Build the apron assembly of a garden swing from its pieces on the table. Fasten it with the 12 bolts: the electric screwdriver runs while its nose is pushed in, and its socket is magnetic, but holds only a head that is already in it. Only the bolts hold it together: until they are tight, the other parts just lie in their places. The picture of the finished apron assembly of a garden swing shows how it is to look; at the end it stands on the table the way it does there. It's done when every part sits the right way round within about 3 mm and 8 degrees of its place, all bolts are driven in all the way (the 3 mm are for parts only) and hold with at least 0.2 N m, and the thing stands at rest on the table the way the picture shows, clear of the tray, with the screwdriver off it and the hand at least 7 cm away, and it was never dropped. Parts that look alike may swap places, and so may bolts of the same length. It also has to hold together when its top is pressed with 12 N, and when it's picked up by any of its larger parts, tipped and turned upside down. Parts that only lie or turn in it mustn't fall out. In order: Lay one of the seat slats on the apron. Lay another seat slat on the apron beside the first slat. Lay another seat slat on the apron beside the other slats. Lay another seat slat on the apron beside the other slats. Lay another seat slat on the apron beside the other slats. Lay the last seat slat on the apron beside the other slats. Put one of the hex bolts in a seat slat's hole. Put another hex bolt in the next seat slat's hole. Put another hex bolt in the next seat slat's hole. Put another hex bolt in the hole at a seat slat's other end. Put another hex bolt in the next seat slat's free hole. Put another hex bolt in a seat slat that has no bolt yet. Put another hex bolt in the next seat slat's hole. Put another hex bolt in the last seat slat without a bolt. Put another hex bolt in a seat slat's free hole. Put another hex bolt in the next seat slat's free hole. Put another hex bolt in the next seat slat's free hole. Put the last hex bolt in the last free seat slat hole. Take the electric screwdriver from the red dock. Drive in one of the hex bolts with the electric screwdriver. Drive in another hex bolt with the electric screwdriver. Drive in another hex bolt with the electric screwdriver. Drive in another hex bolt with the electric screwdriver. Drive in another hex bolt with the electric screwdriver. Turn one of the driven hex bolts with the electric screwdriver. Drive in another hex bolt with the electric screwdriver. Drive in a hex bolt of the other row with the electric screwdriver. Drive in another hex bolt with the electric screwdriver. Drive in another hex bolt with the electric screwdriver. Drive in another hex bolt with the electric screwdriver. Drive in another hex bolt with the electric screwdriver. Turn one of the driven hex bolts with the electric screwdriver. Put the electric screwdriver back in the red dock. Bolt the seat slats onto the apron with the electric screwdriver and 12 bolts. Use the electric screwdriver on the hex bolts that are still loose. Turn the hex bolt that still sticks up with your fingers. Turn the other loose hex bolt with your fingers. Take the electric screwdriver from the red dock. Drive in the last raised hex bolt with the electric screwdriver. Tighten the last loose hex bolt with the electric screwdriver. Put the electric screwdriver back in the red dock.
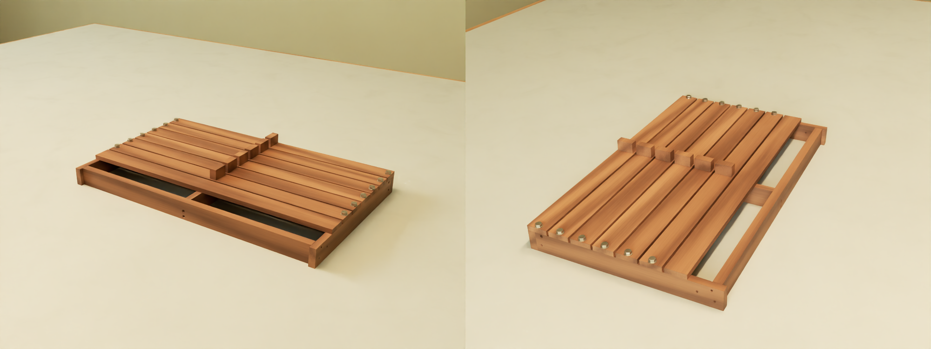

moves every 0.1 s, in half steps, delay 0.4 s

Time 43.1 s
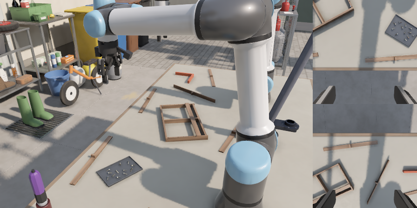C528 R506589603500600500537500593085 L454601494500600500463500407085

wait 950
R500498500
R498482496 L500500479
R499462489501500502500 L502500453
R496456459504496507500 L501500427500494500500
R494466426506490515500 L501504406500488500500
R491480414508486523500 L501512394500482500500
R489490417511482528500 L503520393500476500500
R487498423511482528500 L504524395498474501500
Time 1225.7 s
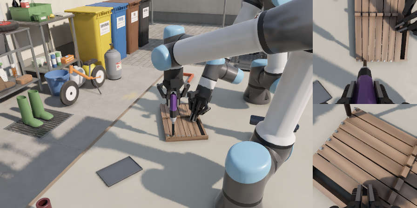C528 R542662519465590473438500578009 L516626488501600500600499509028

hold
L500510500
hold
L500512500
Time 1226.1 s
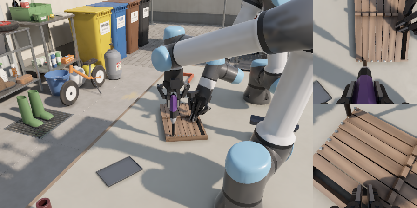C528 R542662519465590473438500578009 L516627488501600500600499509028

hold
hold
hold
hold
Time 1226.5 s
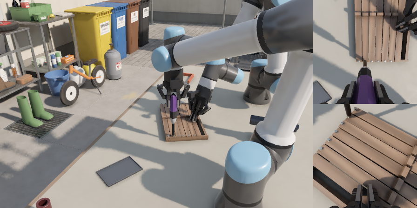C528 R542662519465590473438500578009 L516627488501600500600499509028

hold
hold
hold
hold
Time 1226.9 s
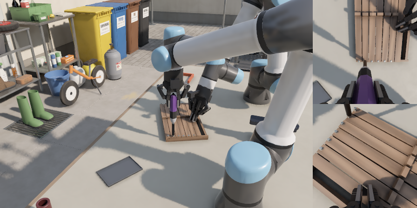C528 R542662519465590473438500578009 L516627488501600500600499509028

hold
hold
hold
hold
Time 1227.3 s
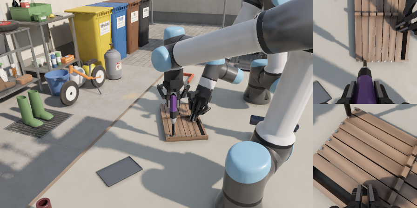C528 R542662519465590473438500578009 L516627488501600500600499509028

hold
hold
hold
hold
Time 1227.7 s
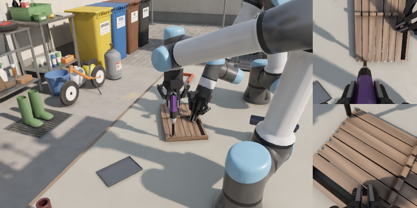C528 R542662519465590473438500578009 L516627488501600500600499509028

hold
hold
hold
hold
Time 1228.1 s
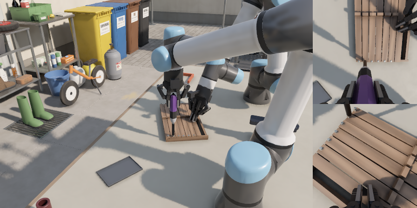C528 R542662519465590473438500578009 L516627488501600500600499509028

hold
hold
hold
hold
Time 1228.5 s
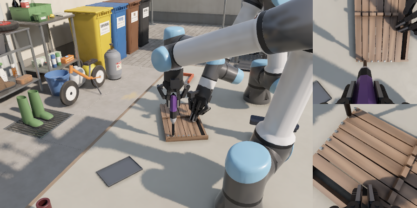C528 R542662519465590473438500578009 L516627488501600500600499509028

hold
hold
hold
hold
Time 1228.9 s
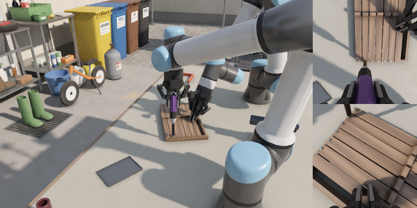C528 R542662519465590473438500578009 L516627488501600500600499509028

hold
hold
hold
hold
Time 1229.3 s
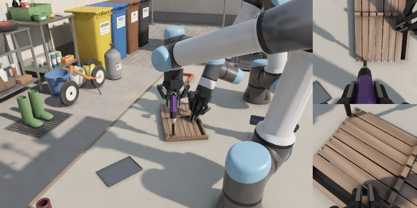C528 R542662519465590473438500578009 L516627488501600500600499509028

hold
hold
hold
hold
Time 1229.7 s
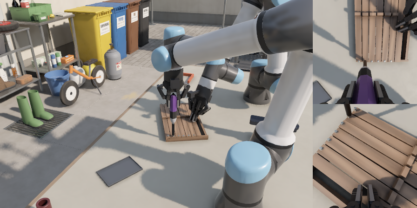C528 R542662519465590473438500578009 L516627488501600500600499509028

hold
hold
hold
hold
